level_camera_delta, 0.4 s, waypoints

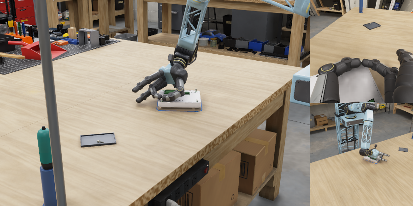R 22 555 1474, -38 47 -80, -90 1 43, 1, tips 0 -14 158, 30 105 171, 0 11 160, -30 106 171. Camera 602, 0 36 93, 100 1 0

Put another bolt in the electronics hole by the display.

R500500500500500500507t500497500i500509494m500504500r500509494
